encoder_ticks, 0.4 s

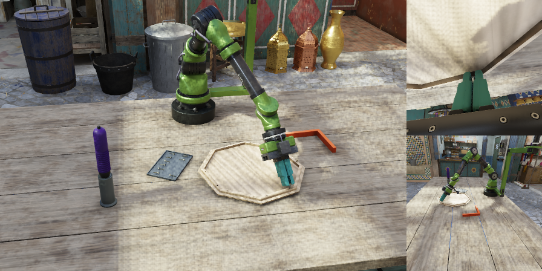R joints 1 43 30 104 -101 21 86, 520 201 795, 57 18 -80, -23 97 5, 6. Camera 1481 -205 1527, -86 14 -50, 16 99 1
2060,2540,2394,3227,900,2290,3028,6

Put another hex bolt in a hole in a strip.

2061,2543,2394,3224,901,2289,3026,0
